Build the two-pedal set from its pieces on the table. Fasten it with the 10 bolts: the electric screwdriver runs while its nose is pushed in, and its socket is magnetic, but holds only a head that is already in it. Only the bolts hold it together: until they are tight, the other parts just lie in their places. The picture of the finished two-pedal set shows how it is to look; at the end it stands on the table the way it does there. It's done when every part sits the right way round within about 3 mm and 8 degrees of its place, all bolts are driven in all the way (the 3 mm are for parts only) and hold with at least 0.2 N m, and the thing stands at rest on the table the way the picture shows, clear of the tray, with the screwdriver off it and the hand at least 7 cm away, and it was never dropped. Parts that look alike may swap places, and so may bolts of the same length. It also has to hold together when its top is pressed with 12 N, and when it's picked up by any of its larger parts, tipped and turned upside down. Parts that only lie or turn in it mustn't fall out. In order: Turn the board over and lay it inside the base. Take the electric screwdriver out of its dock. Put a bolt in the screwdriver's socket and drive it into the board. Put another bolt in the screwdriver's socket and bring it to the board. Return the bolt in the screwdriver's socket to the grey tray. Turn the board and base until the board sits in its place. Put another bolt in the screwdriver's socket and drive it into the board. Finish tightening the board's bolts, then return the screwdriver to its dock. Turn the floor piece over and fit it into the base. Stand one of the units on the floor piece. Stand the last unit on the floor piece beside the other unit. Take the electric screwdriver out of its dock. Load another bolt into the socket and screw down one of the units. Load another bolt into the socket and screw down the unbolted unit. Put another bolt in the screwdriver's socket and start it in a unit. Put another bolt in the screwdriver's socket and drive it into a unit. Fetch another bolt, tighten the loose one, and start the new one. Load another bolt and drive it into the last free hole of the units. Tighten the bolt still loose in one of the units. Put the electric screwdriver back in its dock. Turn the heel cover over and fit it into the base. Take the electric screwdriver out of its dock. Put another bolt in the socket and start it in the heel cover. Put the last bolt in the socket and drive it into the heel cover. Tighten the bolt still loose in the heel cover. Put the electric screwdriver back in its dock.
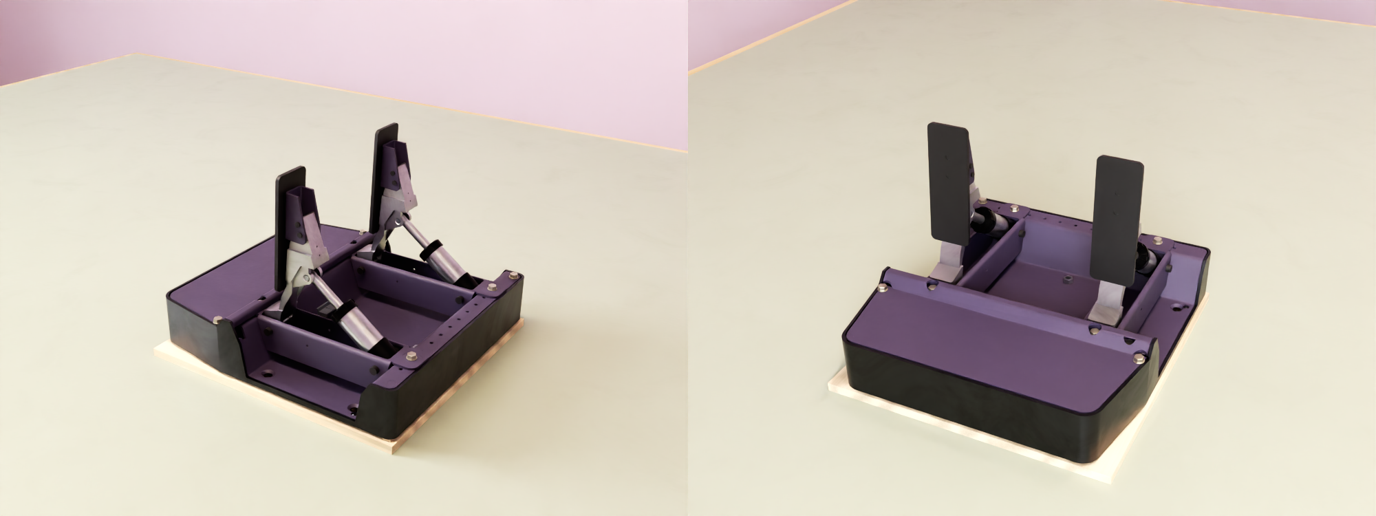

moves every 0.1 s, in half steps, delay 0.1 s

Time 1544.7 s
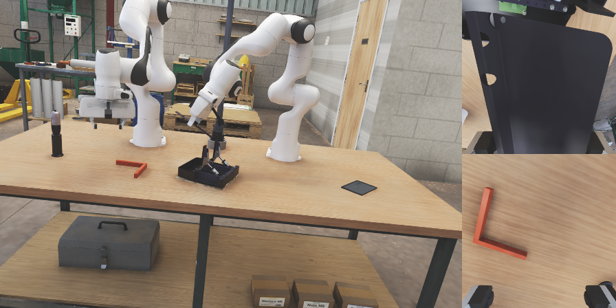C517 R386589572500600500406500466080e396470668 L464582590453588490483479404073e560475655

L493508505488528485500
L493508505488528485500
L493508505488528485500
L494508506488528483500
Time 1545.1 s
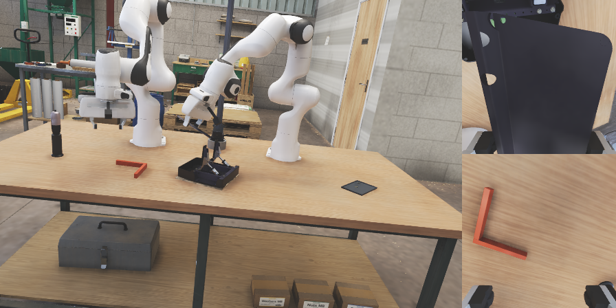C517 R386589572500600500406500466080e396470668 L462583591462592490460474412073e559476654

L495508504488530485500
L495508504490530484500
L496510506492528484500
L494510506492530484500
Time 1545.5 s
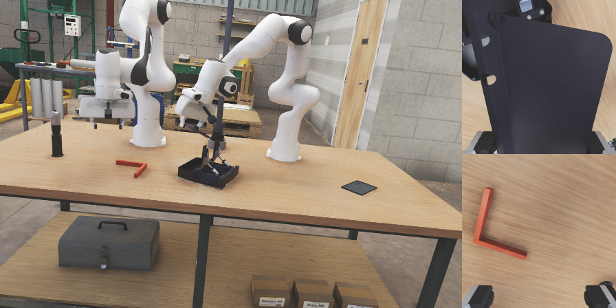C517 R386589572500600500406500466080e396470668 L461585592470595490441473424073e557477652

L496510506492530484500
L497508503493530486500
L495508504493530486500
L497510503495530485500
